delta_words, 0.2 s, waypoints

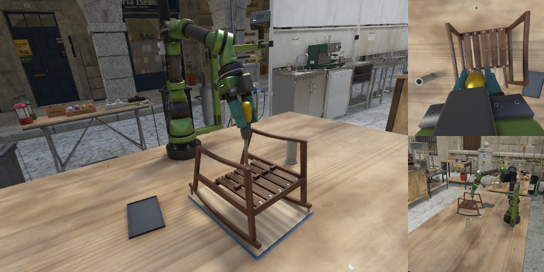R 103 169 548, 23 93 -29, -78 0 -63, 39. Camera 416, -3 35 94, 100 9 0

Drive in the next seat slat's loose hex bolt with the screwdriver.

R up 1 close 10
